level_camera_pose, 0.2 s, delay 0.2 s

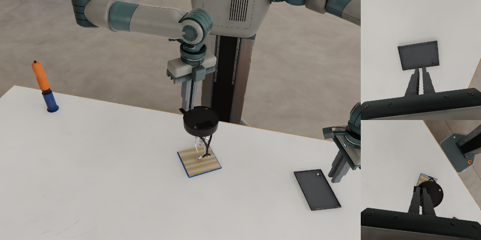R 19 612 721, -6 100 3, 86 4 51, 7. L 480 804 596, -1 100 1, -11 -1 99, 10. Base. Camera 1626, 0 68 73, 100 1 0
R505653430494600503586504551007 L620701399499600501489499599010 B500500500

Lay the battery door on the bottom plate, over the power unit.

R518658422493600502594506535000
